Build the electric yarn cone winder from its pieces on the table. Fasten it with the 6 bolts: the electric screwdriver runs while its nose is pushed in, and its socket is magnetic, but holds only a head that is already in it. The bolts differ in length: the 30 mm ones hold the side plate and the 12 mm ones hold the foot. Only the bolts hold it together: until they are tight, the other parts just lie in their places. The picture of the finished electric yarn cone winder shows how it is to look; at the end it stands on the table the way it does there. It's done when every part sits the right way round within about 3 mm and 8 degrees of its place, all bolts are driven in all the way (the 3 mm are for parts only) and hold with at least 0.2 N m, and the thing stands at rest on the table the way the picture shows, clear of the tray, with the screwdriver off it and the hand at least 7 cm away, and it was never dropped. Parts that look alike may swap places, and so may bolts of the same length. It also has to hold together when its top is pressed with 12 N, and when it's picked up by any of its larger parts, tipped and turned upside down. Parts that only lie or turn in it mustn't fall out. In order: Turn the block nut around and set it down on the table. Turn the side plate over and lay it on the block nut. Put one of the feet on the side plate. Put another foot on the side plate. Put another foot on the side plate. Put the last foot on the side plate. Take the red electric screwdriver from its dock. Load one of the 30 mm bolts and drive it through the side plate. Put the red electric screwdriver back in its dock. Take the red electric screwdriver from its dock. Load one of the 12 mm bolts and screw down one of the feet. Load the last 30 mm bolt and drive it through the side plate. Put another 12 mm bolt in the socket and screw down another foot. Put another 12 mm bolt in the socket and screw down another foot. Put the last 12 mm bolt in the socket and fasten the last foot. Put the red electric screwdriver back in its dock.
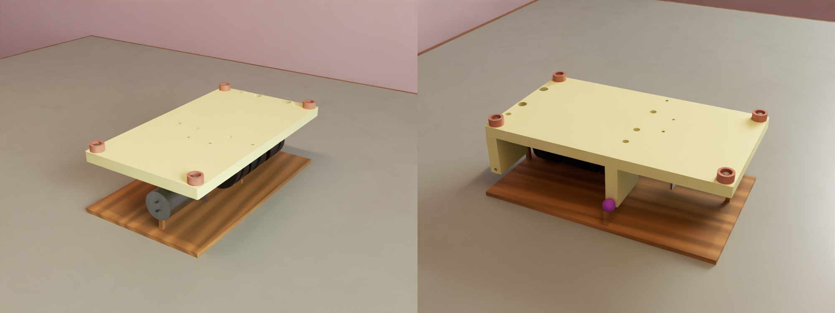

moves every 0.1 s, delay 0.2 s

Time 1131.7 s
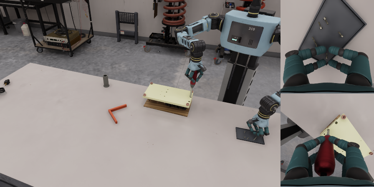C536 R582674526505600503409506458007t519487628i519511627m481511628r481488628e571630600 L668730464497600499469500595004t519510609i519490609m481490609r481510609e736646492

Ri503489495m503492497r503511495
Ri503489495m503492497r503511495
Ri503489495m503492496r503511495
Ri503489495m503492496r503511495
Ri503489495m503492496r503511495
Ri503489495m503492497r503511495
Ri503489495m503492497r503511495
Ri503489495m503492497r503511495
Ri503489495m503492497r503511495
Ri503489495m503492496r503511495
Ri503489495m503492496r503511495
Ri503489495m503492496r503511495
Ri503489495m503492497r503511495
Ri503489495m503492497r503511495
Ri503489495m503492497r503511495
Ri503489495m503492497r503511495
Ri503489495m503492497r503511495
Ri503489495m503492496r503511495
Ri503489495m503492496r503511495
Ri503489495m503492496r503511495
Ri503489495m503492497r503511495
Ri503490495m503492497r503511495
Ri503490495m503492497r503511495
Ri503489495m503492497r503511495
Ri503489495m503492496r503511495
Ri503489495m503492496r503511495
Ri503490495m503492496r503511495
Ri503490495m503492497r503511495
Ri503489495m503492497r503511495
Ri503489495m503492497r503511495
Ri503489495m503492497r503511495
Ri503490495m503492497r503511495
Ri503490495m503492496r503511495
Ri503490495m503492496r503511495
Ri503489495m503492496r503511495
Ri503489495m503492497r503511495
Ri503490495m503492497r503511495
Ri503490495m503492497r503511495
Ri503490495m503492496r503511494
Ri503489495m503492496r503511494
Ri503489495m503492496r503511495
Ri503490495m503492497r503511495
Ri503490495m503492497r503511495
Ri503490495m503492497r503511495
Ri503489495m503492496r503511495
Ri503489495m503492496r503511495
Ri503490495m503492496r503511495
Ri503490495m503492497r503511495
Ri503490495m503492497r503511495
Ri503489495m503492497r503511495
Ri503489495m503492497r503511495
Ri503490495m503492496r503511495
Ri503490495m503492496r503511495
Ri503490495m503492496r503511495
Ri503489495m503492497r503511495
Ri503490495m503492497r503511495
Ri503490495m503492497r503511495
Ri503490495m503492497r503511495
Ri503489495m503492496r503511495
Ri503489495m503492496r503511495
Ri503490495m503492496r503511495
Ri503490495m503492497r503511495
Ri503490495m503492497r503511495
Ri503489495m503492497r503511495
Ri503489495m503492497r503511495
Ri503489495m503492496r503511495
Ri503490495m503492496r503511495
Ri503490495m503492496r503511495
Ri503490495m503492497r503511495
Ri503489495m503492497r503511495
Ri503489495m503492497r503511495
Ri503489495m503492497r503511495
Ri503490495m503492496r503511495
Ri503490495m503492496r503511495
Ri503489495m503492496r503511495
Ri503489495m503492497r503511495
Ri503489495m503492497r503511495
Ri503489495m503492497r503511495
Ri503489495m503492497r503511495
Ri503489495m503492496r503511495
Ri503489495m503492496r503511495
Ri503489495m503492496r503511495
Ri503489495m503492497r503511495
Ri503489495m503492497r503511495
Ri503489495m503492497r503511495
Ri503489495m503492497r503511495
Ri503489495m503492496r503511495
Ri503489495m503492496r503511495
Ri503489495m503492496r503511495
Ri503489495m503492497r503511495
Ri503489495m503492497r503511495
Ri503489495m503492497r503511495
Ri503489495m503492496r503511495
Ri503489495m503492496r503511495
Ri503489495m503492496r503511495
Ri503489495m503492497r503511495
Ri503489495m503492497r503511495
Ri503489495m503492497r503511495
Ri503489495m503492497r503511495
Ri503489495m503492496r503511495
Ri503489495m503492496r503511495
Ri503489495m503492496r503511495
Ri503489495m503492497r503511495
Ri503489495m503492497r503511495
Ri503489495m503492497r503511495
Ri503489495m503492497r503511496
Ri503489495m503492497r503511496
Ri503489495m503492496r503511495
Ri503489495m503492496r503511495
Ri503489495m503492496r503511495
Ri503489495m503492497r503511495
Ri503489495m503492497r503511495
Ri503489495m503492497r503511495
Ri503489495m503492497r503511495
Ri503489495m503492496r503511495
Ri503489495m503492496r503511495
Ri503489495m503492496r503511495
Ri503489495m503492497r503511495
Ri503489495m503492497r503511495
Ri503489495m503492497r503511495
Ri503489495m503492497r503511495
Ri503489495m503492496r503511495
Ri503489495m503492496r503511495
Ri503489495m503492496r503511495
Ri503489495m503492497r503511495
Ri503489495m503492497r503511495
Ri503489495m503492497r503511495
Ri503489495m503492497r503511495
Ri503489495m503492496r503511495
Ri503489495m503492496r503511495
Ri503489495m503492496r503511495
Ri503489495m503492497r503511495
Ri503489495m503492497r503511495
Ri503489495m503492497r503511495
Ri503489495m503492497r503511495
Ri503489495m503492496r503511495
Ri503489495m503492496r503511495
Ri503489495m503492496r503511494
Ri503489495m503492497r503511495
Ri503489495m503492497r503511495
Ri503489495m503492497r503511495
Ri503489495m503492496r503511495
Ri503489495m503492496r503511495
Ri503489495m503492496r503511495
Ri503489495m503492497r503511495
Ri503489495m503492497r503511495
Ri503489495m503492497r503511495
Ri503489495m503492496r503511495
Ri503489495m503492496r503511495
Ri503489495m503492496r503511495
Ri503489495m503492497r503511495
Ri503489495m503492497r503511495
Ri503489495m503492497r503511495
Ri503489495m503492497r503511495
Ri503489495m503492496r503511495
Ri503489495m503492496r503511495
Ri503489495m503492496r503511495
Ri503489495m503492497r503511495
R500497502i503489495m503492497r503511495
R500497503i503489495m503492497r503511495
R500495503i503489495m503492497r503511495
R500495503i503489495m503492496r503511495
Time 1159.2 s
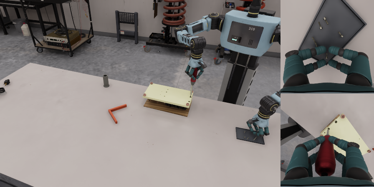C536 R582670526505600503409506458007t519487628i519511628m481511628r481489628e571628600 L668730464497600499469500595004t519510609i519490609m481490609r481510609e736646492

Ri502489495m502492497r502511495
Ri502489495m502492497r502511495
Ri502489495m502492497r502511495
Ri502489495m502492496r502510495
Ri502489495m502492496r502510495
Ri502489495m502492496r502511495
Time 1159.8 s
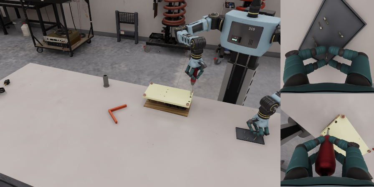C536 R582670526505600503409506458007t519487628i519511628m481511628r481489628e571628600 L668730464497600499469500595004t519510609i519490609m481490609r481510609e736646492

Ri502489495m502492497r502511495
Ri502489495m502492497r502511495
Ri502489495m502492497r502511495
Ri502489495m502492496r502511495
Ri502489495m502492496r502511495
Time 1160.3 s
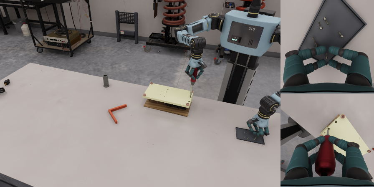C536 R582670526505600503409506458007t519487628i519511628m481511628r481488628e571628600 L668730464497600499469500595004t519510609i519490609m481490609r481510609e736646492

Ri502489495m502492496r502511495
Ri502489495m502492497r502511496
Ri502489495m502492497r502511495
Ri502489495m502492497r502511495
Ri502489495m502492496r502511495
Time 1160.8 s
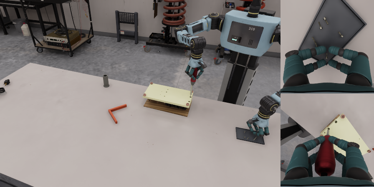C536 R582670526505600503409506458007t519487628i519511628m481511628r481488628e571628600 L668730464497600499469500595004t519510609i519490609m481490609r481510609e736646492

Ri502489495m502492496r502511495
Ri502489495m502492496r502511495
Ri502489495m502492496r502511495
Ri502489495m502492496r502511495
Ri502489495m502492496r502511495
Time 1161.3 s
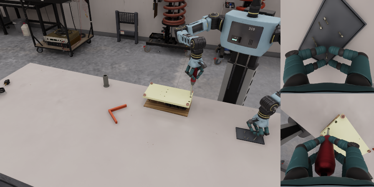C536 R582670526505600503409506458007t519487628i519511628m481511628r481488628e571628600 L668730464497600499469500595004t519510609i519490609m481490609r481510609e736646492

Ri502489495m502492497r502511495
Ri502489495m502492497r502511495
Ri502489495m502492497r502511495
Ri502489495m502492496r502511495
Ri502489495m502492496r502511495
Ri502489495m502492496r502511495
Ri502489495m502492496r502511495
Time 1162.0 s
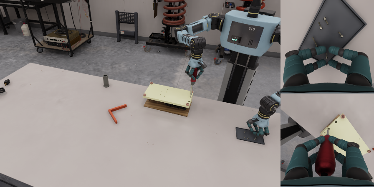C536 R582670526505600503409506458007t519487628i519511628m481511628r481488628e571628600 L668730464497600499469500595004t519510609i519490609m481490609r481510609e736646492

Ri502489495m502492496r502511495
Ri502489495m502492496r502511495
Ri502489495m502492497r502511495
Ri502489495m502492497r502511495
Ri502489495m502492497r502511495
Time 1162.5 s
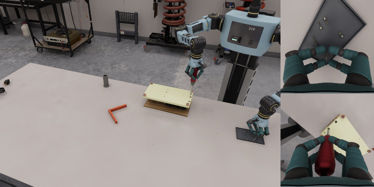C536 R582670526505600503409506458007t519487628i519511628m481511628r481488628e571628600 L668730464497600499469500595004t519510609i519490609m481490609r481510609e736646492

Ri502489495m502492496r502511495
Ri502489495m502492496r502511495
Ri502489495m502492496r502511495
Ri502489495m502492496r502511495
Ri502489495m502492496r502511495
